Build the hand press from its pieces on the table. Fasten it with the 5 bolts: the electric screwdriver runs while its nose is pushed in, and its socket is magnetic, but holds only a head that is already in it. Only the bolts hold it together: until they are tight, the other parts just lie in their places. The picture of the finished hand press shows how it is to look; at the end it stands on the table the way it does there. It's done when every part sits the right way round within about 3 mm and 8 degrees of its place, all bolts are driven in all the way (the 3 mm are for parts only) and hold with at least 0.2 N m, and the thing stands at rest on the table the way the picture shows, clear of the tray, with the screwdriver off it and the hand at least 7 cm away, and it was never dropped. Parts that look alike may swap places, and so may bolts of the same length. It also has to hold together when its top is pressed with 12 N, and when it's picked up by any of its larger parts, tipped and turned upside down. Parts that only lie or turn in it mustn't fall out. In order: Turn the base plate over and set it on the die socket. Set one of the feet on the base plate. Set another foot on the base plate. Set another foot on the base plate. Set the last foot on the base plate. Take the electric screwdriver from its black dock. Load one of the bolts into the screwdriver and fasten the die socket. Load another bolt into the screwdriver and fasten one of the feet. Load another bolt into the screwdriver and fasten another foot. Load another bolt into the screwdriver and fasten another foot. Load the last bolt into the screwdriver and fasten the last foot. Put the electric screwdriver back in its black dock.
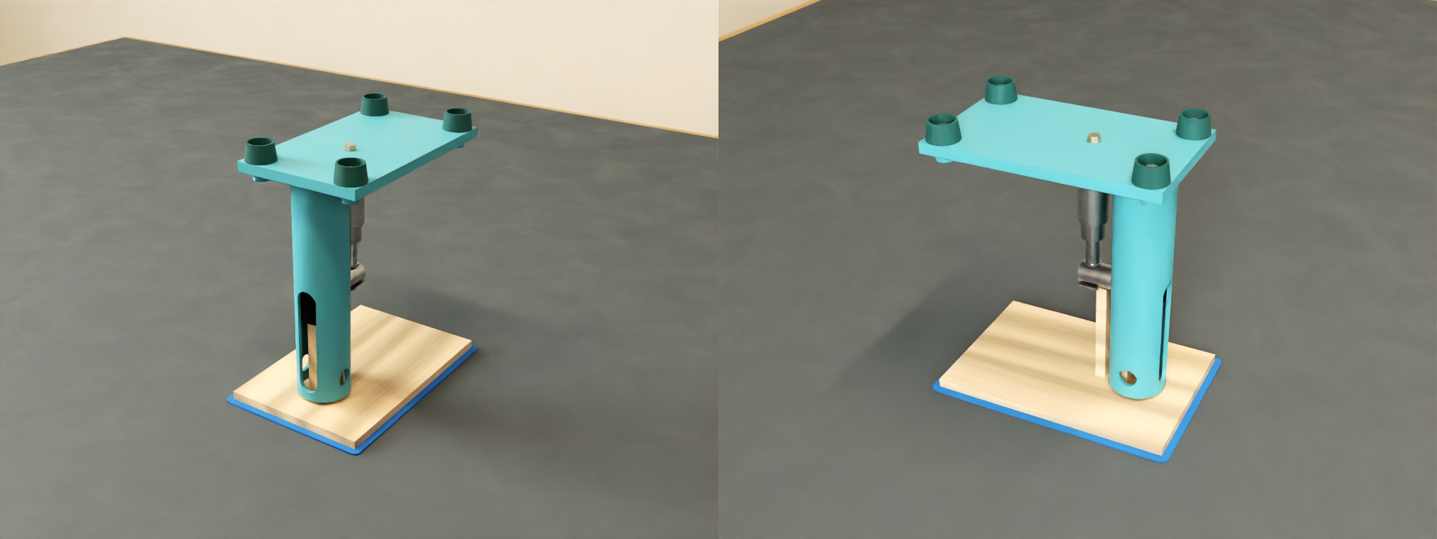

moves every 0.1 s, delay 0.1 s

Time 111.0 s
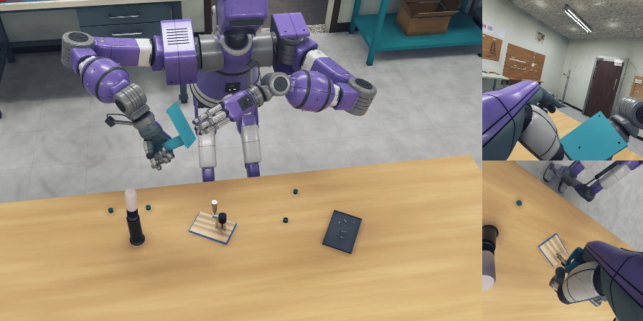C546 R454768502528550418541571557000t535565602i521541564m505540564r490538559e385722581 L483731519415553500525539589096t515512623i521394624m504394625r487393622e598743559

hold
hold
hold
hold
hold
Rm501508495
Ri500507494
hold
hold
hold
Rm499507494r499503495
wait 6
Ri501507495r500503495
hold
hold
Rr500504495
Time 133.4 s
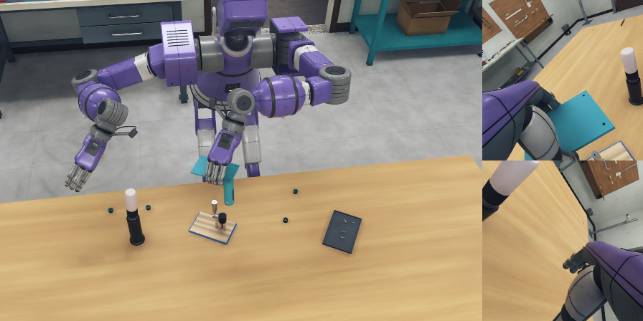C546 R391789515457589513473501404096t515488623i521605625m504606625r487606622e383766594 L492769502493600500536503593049t515487623i521420625m504427624r487424620e576725550

R498503500496504499500
hold
R500500500500500500500
hold
hold
hold
hold
hold
hold
hold
hold
hold
Lr500504500
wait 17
Lt502461490
hold
hold
hold
hold
hold
hold
hold
hold
hold
Lr501505500
hold
hold
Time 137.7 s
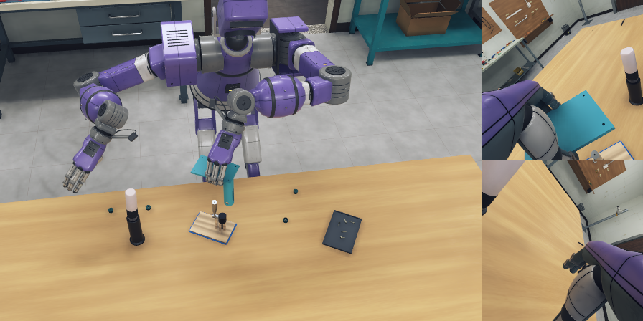C546 R391790515459591511467497406096t515488623i521605625m504606625r487606622e384770596 L492769502493600500536503593049t515487623i521420625m504427624r487423621e576725550

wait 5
L500501501500500501500
L500505501500501502500
L499510501500501503500
L497515501500501503500
L496519502501501502500
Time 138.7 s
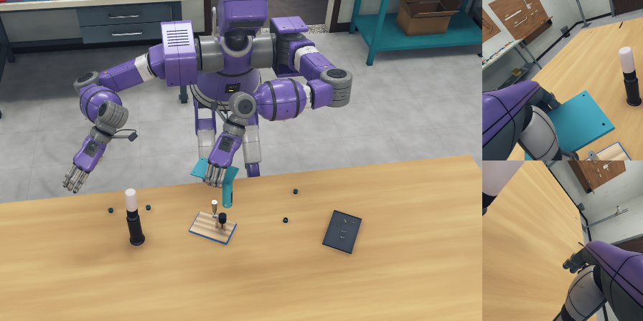C546 R391790515459591511467497406096t515488623i521605625m504606625r487606622e384770596 L492773502490599500537504593049t515487623i521420625m504427624r488423621e578727550

L495520502
L494519502
L494517502
L496512502
L498507501
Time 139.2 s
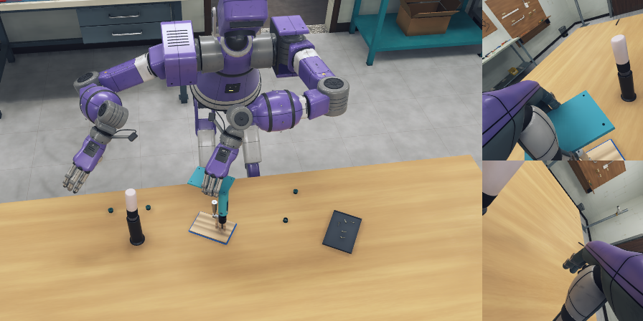C546 R391790515460591511467497406096t515488623i521605625m504606625r487606622e384770596 L489784503489599501537503593049t515487623i521420625m504427624r488423621e576734548

L500503500t503461490
L500500500e501497501
Re502501500
hold
L500500501500500500500t502461490
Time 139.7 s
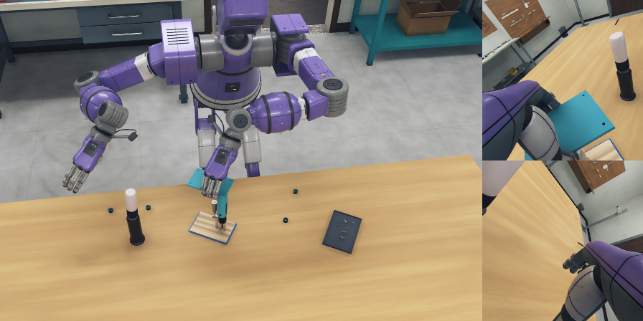C546 R391790515459591511467497406096t515488623i521605625m504606625r487606622e384769596 L489785503489599501538503593049t515487623i521420625m504427624r488423621e576735548

hold
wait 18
L501498500r500506499
L501499500
L501500500
L500502500
